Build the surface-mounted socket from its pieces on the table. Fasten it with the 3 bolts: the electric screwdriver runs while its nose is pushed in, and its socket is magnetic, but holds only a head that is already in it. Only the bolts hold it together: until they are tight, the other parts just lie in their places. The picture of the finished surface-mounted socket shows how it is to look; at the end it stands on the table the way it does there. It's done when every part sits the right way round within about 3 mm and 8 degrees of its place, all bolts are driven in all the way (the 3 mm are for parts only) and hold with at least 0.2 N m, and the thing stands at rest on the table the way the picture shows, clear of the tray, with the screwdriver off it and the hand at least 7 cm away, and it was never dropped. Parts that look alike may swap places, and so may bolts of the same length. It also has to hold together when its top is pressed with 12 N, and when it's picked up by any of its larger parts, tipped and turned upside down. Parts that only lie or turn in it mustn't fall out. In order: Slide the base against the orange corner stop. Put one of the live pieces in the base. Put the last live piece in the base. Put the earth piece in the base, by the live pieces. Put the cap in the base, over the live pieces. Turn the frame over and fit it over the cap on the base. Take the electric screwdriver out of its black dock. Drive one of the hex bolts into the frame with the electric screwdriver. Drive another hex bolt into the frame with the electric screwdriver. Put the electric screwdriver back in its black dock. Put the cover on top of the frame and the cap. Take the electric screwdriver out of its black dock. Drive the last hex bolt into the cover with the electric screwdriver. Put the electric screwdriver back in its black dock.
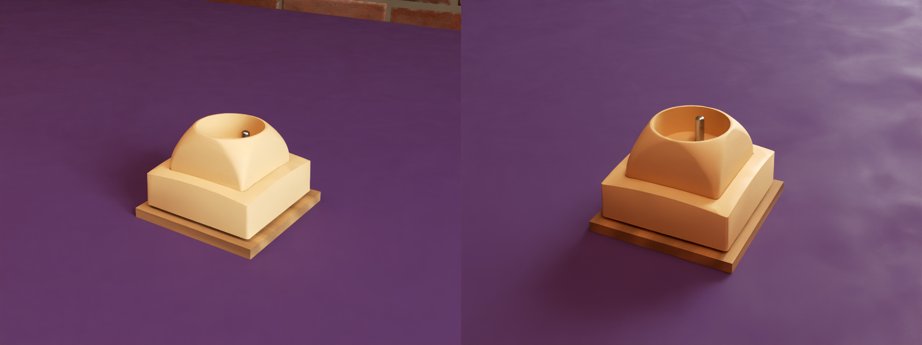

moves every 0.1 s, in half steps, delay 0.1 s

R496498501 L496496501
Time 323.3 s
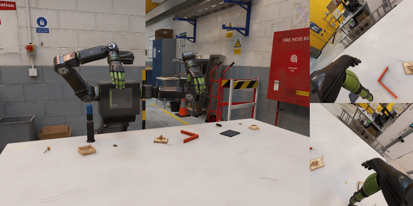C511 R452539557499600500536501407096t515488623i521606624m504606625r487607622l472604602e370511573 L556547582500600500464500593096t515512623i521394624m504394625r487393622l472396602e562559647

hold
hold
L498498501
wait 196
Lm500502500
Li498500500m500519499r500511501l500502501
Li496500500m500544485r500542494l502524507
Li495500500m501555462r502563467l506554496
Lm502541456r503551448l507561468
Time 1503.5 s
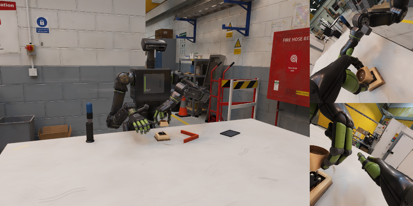C511 R488605551534586463527454416000t565596580i523581605m505584611r486579606l469568591e427614642 L513593573501600501597499525046t515484625i524422625m507423625r490458558l479459553e581561634

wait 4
Lt501494500
hold
hold
hold
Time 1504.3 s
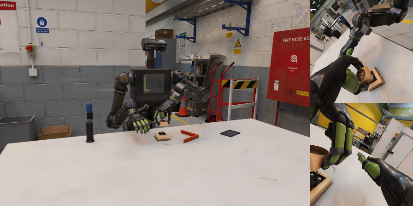C511 R488605551534586463527454416000t565596580i523581605m505584611r486579606l469568591e427614642 L513593573501600501597499525046t515484625i524422625m507423625r490458558l479459553e581561634

Lt500494499
hold
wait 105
L501500502
L499506503497500499500
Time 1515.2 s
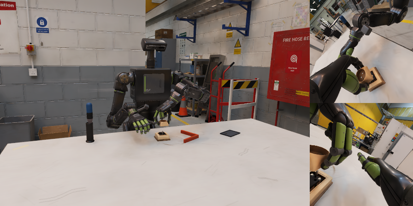C511 R488605551534586463527454416000t565596580i523581605m505584611r486579606l469568591e427614642 L513593573501600500597499525046t515484624i524422625m507423625r490458558l479459553e581561634

L498514501
L498520501496502500500
L496524501495504498500
L497526503495504498500
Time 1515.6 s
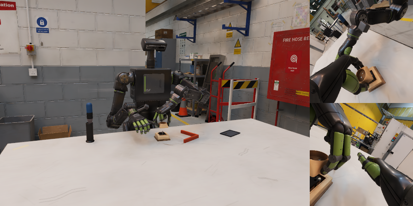C511 R488605551534587463527454416000t565596580i523581605m505584611r486579606l469568591e427614642 L512598573502600498597498524046t515484624i524422625m507423625r490458558l479459553e581563634

L496520501496502500500
L498514501
L499506503
L500502504
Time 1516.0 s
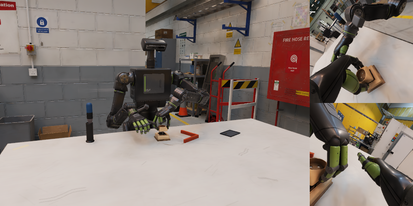C511 R488605551534587463527454416000t565596580i523581605m505584611r486579606l469568591e427614642 L511601573502600496597499523046t515484624i524422625m507423625r490458558l479459553e581565635

hold
hold
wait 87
L501500502500498500500
L501502502500496500500
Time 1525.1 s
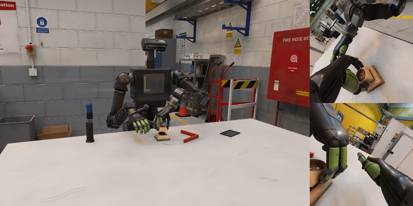C511 R488605551534586463527454416000t565596580i523581605m505584611r486579606l469568591e427614642 L511602573502600496597499523046t515484624i524422625m507423625r490458558l479459553e581566635

L501504502
L501502502
L501504502
L501504502
